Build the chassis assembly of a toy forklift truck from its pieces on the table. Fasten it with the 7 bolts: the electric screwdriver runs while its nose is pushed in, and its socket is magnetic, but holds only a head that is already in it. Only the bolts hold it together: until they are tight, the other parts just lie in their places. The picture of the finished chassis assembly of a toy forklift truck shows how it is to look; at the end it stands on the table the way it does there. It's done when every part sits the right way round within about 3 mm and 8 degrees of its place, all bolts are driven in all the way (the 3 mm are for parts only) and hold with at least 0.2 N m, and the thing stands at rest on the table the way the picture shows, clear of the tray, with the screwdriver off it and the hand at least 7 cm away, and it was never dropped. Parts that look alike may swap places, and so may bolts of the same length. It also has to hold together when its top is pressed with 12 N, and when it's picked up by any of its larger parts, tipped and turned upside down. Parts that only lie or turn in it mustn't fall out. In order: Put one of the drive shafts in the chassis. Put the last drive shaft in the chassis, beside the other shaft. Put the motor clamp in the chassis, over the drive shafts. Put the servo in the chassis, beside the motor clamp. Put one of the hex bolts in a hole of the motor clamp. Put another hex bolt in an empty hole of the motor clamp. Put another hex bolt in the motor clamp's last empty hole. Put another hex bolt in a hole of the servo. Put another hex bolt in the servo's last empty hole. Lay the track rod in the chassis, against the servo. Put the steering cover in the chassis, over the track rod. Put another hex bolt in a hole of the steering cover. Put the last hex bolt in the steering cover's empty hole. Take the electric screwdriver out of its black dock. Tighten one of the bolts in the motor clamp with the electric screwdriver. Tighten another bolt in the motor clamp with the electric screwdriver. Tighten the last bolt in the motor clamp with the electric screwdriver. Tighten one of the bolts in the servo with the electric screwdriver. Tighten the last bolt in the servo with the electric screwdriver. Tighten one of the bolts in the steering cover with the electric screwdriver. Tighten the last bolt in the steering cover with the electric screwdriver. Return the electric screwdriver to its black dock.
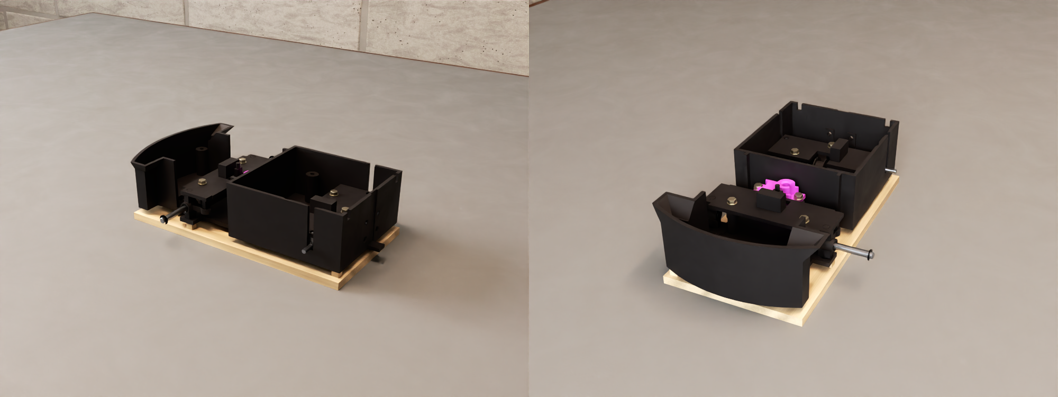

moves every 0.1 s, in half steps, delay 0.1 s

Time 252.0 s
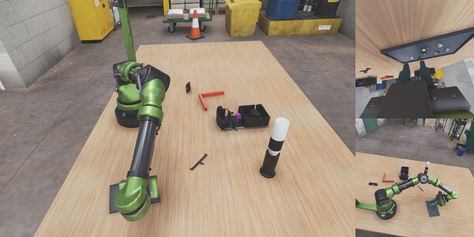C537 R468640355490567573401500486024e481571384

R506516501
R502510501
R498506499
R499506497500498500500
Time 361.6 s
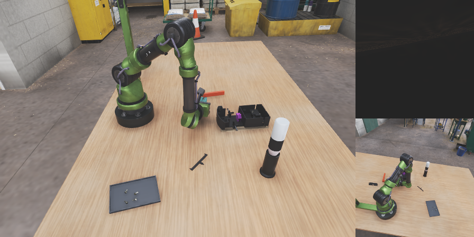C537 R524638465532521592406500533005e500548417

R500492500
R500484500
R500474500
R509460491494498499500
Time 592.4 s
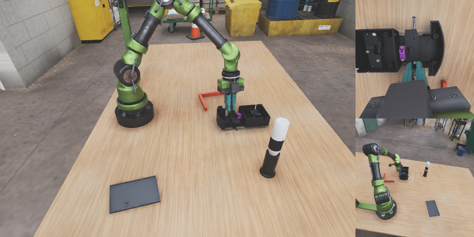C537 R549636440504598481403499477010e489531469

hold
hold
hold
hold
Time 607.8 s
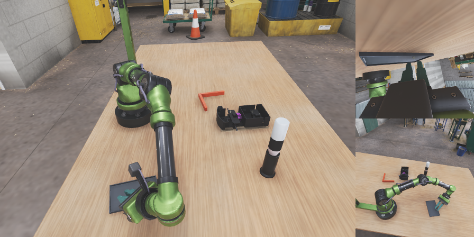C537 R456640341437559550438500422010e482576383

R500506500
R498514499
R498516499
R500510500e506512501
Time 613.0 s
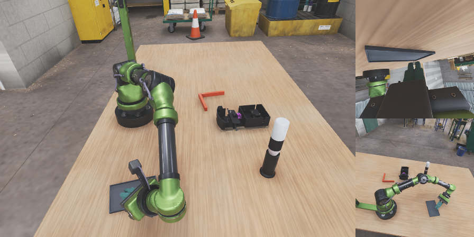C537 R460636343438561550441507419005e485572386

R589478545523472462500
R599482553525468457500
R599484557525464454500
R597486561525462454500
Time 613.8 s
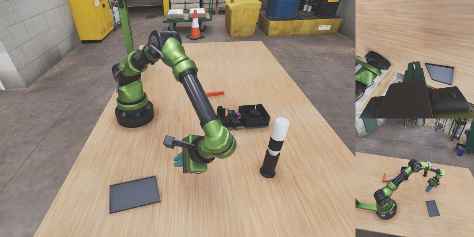C537 R500630368458579544511553416005e489549403

R590490569516452454500
R589492570513452455500
R585494575512450456500
R580494579509450457500
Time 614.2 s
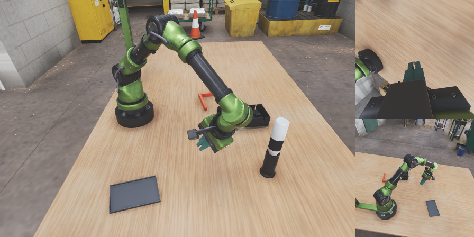C537 R519628384470587539557549434005e488541410

R578494578507448458500
R576494579507446458500
R574494583504446459500
R569496587500448462500
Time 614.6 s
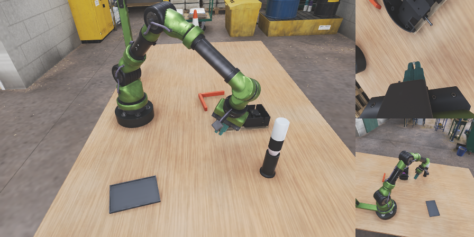C537 R535627401484593534590528466005e487535417

R568502589499448463500e503482538
R564508584497450467500
R551516570496460473500
R534522550497472480500
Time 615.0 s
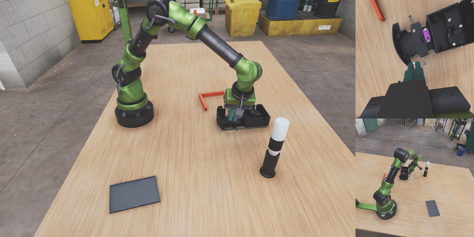C537 R548629419495596528600505501005e488533424

R515526526498486490500
R505524507
R500516500
hold
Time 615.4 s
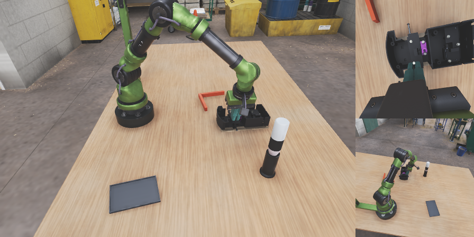C537 R550633422498596527600501507005e490534424

R498500499500500500500
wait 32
R501502498
R502504496
R502506496
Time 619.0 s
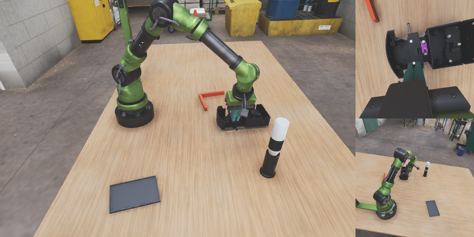C537 R550634422498596527600501507005e490534424

R501506498
R500504500
R500504500
R502504501
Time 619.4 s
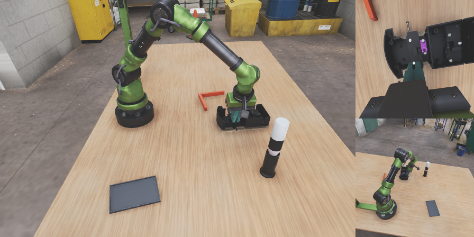C537 R551635421498596527600500507005e491535423

R502504501
hold
R500502500
hold
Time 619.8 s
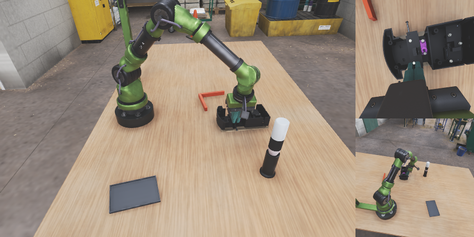C537 R551635422497596527600501507005e491535423

R500502500
hold
hold
hold
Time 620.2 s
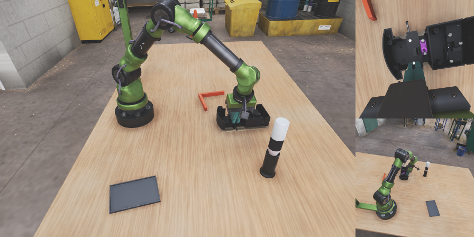C537 R551636422498596527600501507005e491535423

hold
hold
hold
hold
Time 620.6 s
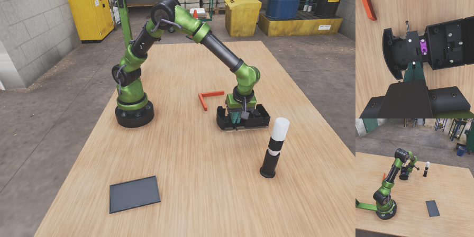C537 R551636422498596527600501507005e491535423

hold
hold
hold
hold
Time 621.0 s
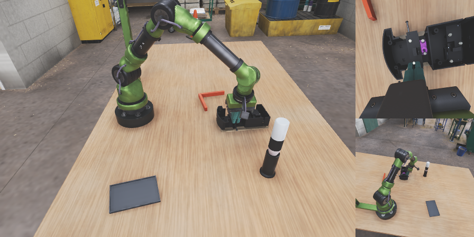C537 R551636422498596527600501507005e491535423

hold
hold
hold
hold
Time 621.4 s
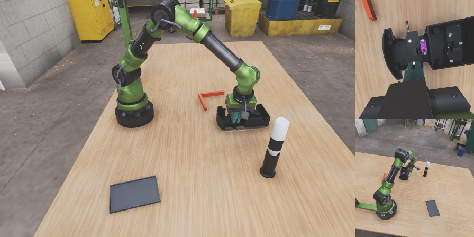C537 R551636422498596527600501507005e491535423

hold
hold
hold
hold
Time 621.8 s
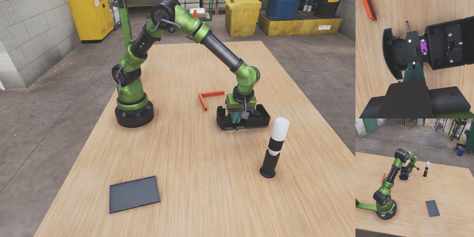C537 R551636422498596527600501507005e491535423

hold
hold
hold
hold
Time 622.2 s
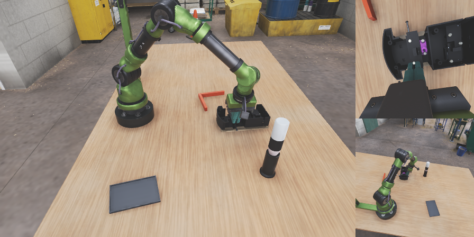C537 R551636422498596527600501507005e491535423

hold
hold
hold
hold
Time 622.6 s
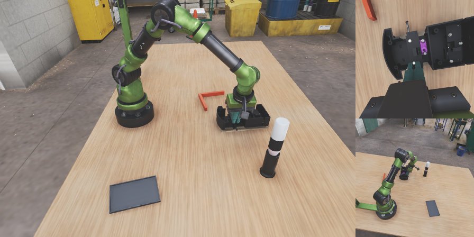C537 R551636422498596527600501507005e491535423

hold
hold
hold
hold
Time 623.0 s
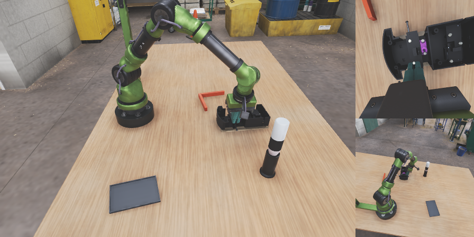C537 R551636422498596527600501507005e491535423

hold
hold
R500500500500500500514
R500500500500500500505
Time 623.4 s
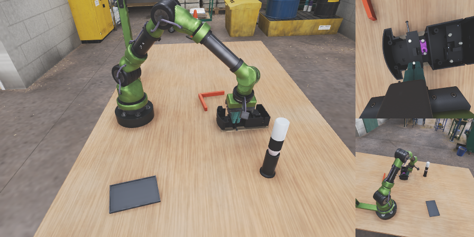C537 R551636422498596527600501507005e491535423

hold
hold
hold
hold
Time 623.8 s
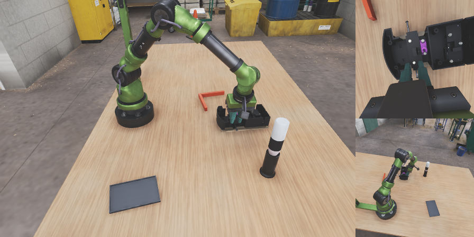C537 R551636422498596527600501507012e491535423

hold
hold
hold
hold
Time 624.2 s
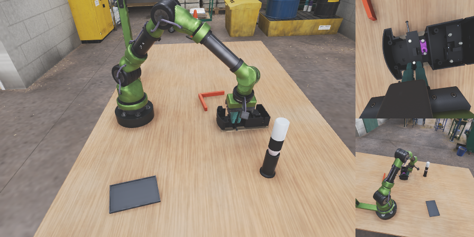C537 R551636422498596527600501507010e491535423

hold
hold
hold
hold
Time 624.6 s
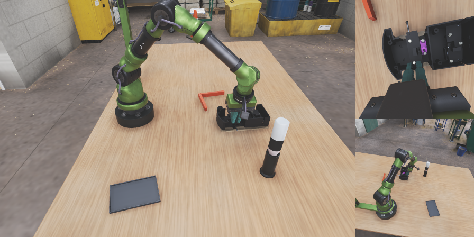C537 R551636422498596527600501507010e491535423

hold
hold
hold
hold
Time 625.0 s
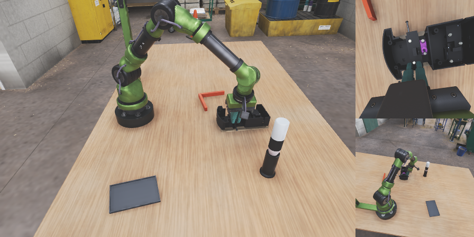C537 R551636422498596527600501507010e491535423

hold
hold
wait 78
R500498500
R498476499
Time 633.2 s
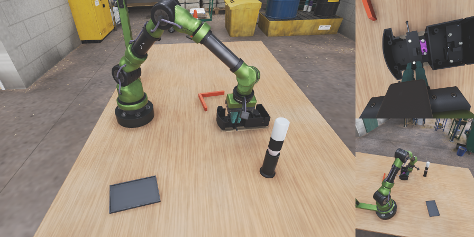C537 R551636422498596527600501507010e491535423

R500450496499504502500
R507428483496516503500
R513416466494532506540
R517412450492548507540
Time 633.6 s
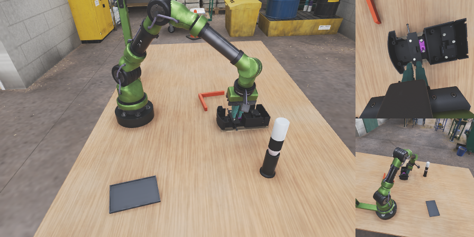C537 R551626420498596526600501502010e488532425

R520416441491560509540
R521424436489566508537
R518434432490566506500
R519440431491566504500
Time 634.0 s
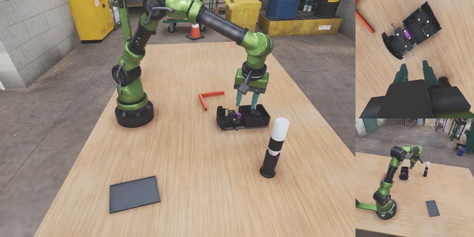C537 R556606406503598518589506455052e486530427

R521444432494568503500
R521450432494568503500
R520454429493568501500
R518460428494568499500
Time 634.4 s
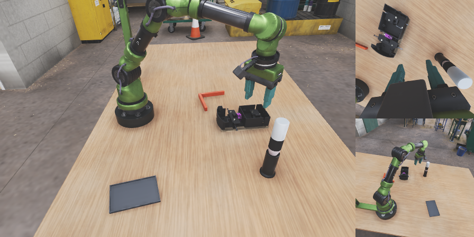C537 R560595391508599510556504417054e490533425

R516464427495568497500
R517470430496568495500
R521478432497568494500
R522492437498564495500
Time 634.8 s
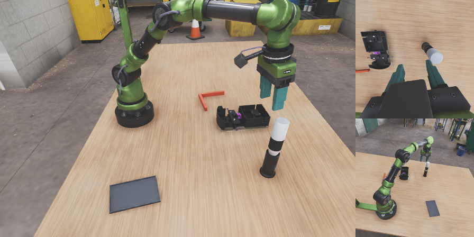C537 R563588378512599503515501401054e493538422

R522504442499558493500
R516520457498542495500
R509530475499522497500
R505524491499508497500
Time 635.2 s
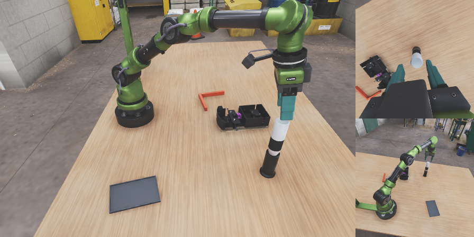C537 R567588366516599496474500404054e498547416

hold
hold
R500498500500500500500
hold
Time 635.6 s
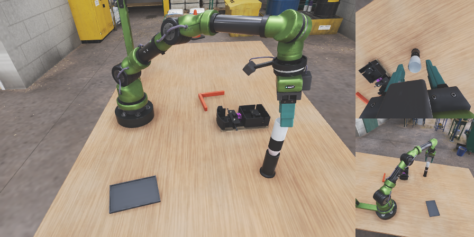C537 R568592365517598495470500405054e498547416

hold
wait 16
R500502500
R501518503
R501536503
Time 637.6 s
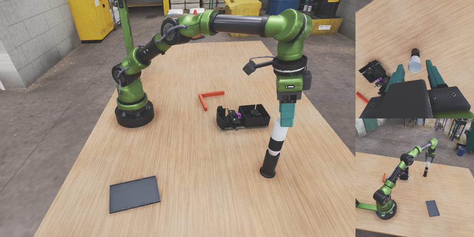C537 R568592365517598495470500405054e498546416

R501546503
R500548500
R500546500
R497544501
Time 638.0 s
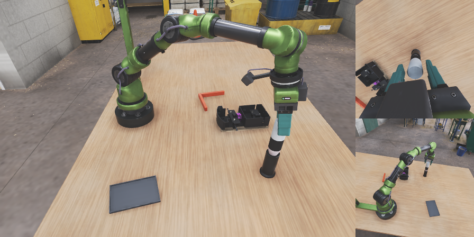C537 R568600365517598495470500405054e498545417

R498536504
R501524503
R502516501
R500514500
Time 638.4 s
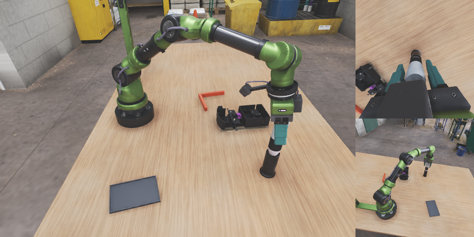C537 R568608365517598495470500405054e498545418

R500510500
R500506500
R500504500
hold
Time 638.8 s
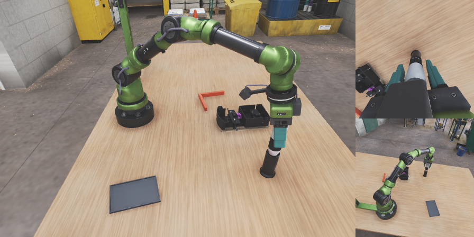C537 R568610365517598495470500405054e498546417

hold
R500500500500500500460
R500500500500500500460
R500500500500500500460
R500500500500500500460
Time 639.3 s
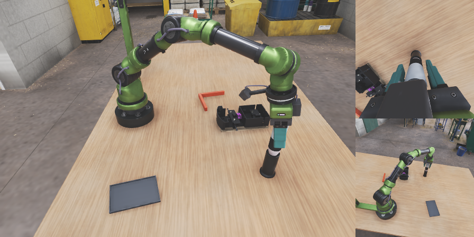C537 R568611365517598495470500405047e498546417

R500500500500500500490
R500500500500500500490
R500500500500500500490
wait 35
R500494500
R498488499
R498474499
R500460500
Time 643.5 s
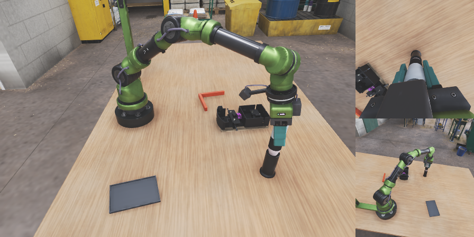C537 R568610365517598495470500405040e498546417

R502440501
R500422500
R499414502
R500418504
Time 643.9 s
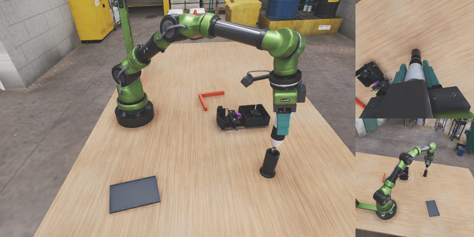C537 R568596366517598495470500405040e498545417

R503436524
R505458550
R508476579497500501500
R508488595
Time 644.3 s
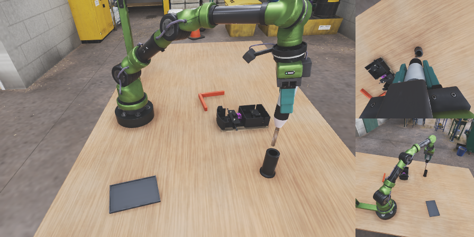C537 R568585371517598495470500405040e497543420

R509496607497500501500
R508502608498500499500
R507504610498500499500
R509506611497500501500
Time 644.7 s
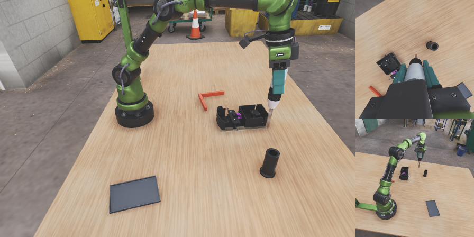C537 R570584396517598492470498405040e491530437

R510510612497500501500
R509516611
R506520608498500499500
R504524607
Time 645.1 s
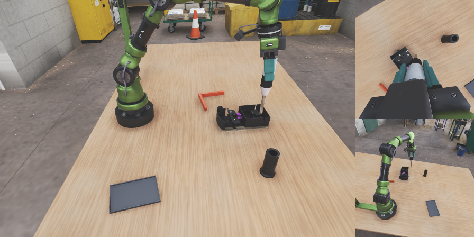C537 R572587419517598490470496405040e487527447

R504530598497500501500
R508532583
R506528557
R501522532
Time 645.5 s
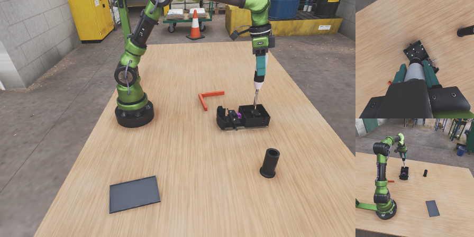C537 R574594439517598488470494405040e487527453

R500512513
R500504504
hold
hold
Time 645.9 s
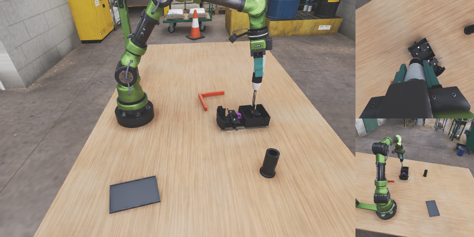C537 R574596442517598489470494405040e487527454

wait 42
R501500498
R501502494
R502506492
R501512494
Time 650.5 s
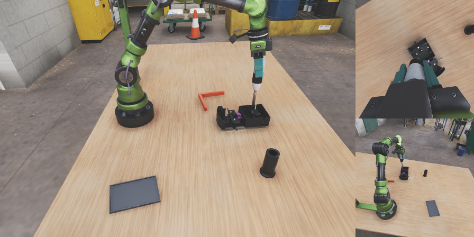C537 R574597441517598489470494405040e488527454

R501516498
R500514500
R500510500
R500506500
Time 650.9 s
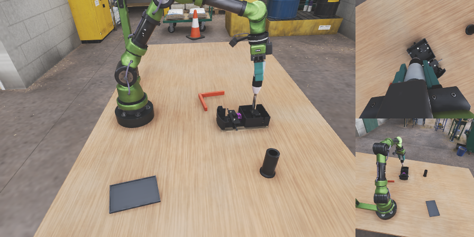C537 R574601440517598489470494405040e489528454

hold
R499502502
R499502502
R500502500
